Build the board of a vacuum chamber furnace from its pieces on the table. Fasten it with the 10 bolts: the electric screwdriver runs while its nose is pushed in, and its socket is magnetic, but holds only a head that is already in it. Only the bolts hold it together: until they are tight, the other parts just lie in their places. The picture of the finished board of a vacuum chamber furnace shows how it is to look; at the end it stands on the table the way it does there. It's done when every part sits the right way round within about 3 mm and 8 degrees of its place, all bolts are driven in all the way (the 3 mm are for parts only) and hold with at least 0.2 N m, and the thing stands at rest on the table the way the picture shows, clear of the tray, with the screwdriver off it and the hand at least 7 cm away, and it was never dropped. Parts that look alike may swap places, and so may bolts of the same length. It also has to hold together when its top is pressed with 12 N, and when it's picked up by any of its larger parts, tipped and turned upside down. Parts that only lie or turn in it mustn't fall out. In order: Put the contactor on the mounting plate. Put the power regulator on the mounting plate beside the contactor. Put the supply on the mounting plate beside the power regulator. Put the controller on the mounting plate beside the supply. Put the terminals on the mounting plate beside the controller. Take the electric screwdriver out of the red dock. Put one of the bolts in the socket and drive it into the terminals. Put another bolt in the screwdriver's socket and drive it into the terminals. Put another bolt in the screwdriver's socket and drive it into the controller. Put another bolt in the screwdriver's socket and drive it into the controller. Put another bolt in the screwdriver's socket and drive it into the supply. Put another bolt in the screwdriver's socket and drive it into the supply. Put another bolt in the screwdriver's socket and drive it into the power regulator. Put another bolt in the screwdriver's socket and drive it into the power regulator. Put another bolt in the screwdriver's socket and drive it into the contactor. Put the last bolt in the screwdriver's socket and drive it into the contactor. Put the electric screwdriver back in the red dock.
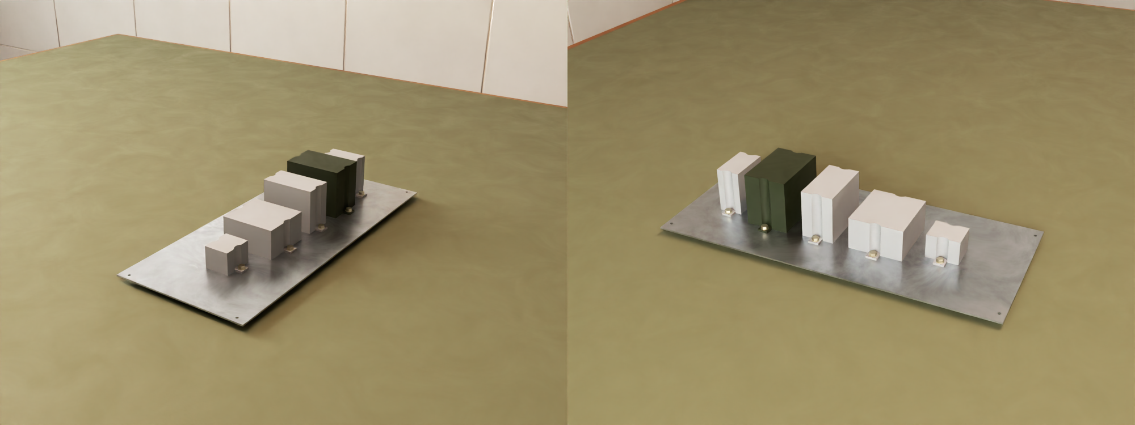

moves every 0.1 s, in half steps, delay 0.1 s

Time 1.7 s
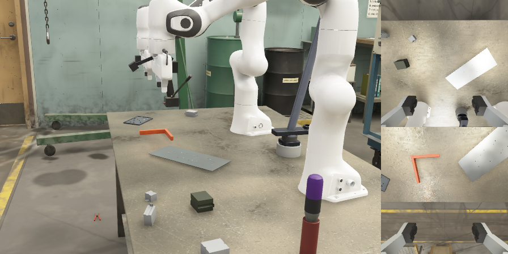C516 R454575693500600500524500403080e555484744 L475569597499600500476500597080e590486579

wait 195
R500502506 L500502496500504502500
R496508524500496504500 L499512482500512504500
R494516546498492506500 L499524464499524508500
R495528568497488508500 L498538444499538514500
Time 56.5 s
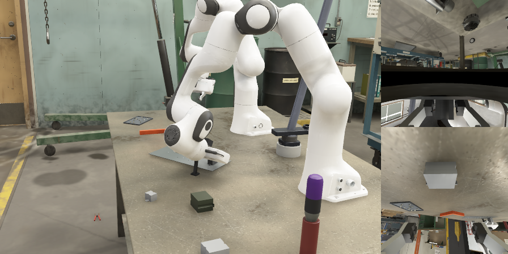C516 R501623816471581449586500449080e531493763 L522640629550551570418500558030e552508587

L493486489500500500540
L488478479504504506540
L484472475507510513540
L482472469512518521536
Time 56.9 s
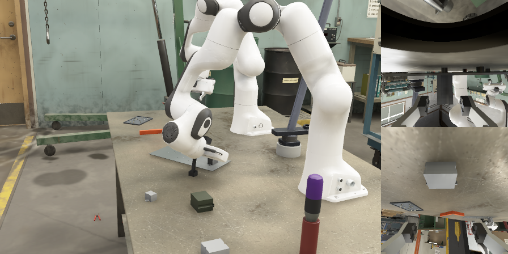C516 R501623816470581449586500449080e531493763 L519635625550552569422493562066e554505585

L483474463518526529500
L483476457521532536500
L483480457523536540500
L484484455525536540500
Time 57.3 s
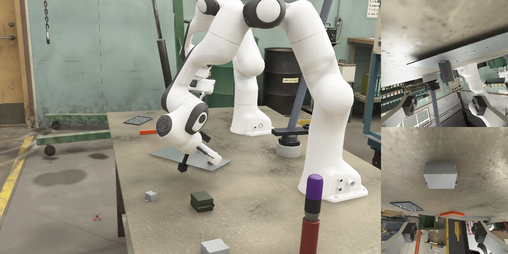C516 R501623816470581449586500449080e531493763 L515631616551555566442466574080e557503581

L484488455525536538500
L484490453523538538500
L484492453523538538500
L484494451525538536500
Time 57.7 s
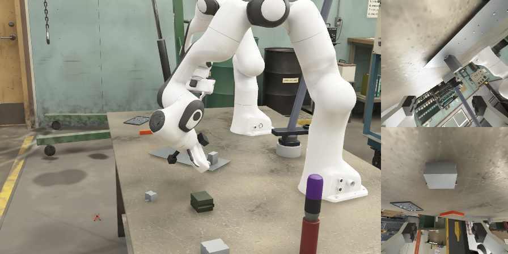C516 R501623816471581449586500449080e531493763 L512628606553558561478439576080e557502577

L486496449525538536500
L486500449523538536500
L486500447523540534500
L490500447523540534500
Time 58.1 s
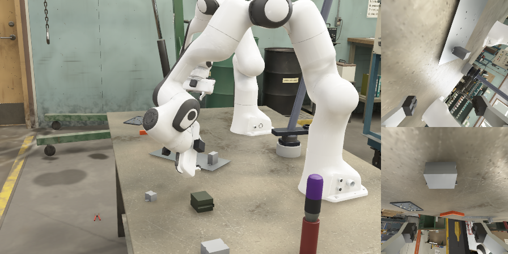C516 R501623816471581449586500449080e531493763 L508628593555562556524424561080e556503573

L492500447523540534500
L494500449524542532500e499502490
L496502452526542532500
L496500452526542530500
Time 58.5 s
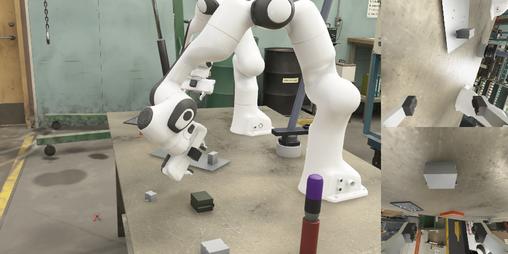C516 R501623816471581449586500449080e531493763 L507628584556565552555425536080e556503570

L498500450524544530500
L500500450524544530500
L500500448524544530500
L500498448524544528500
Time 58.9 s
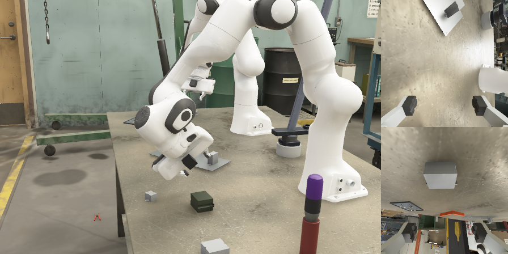C516 R501623816471581449586500449080e531493763 L507628572557569545577437500080e557503566

L502498450524546526500
L506502448524546524500
L508504448524546524500
L510504449524548524500
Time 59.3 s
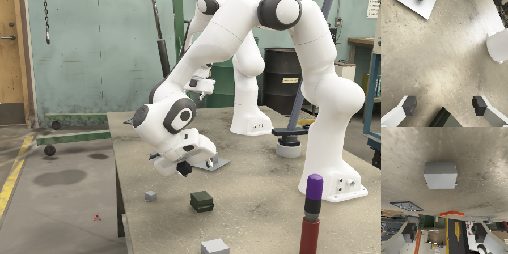C516 R501623816471581449586500449080e531493763 L508628561558572538581456460080e558503562

L512502451524548522500
L512502451525548520500
L510502449525548520500
L510502449525548518500
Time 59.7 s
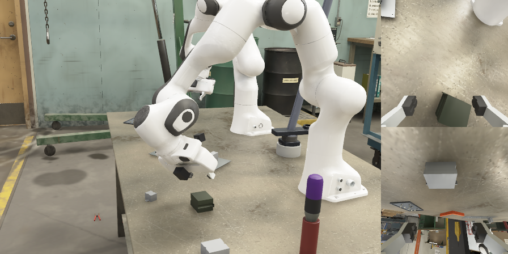C516 R501623816470581449586500449080e531493763 L510629550559575531564480426080e559503558

L510502453523546516500
L509502463519538514500
L508502473513528509500
L505502484508516505500
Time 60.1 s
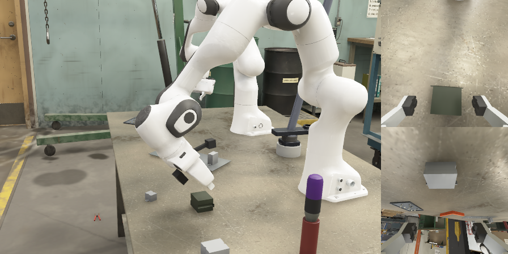C516 R501623816470581449586500449080e531493763 L512629542560576525540498409080e560503556

L502500494
hold
hold
hold
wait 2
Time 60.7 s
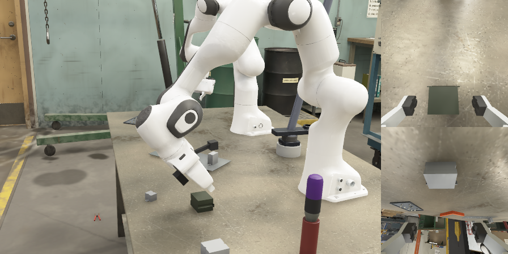C516 R501623816471581449586500449080e531492763 L512629541560577524538499408080e560503555

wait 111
L500502500500500500495
L494512498
L486526497e478518498
L486538497
L488544499
